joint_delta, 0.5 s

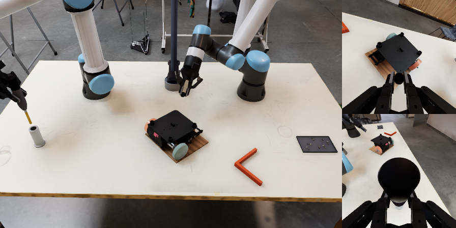R joints -62 4 101 62 58 -149, 453 -596 272, 20 75 -63, 97 -26 0, 33. L joints 52 -6 146 183 111 -133, 290 51 183, 67 -28 -69, -6 -95 32, 19. Camera 1334 13 937, -76 -2 -65, -2 100 0

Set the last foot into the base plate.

R500500499498500499490 L593829463982706267481
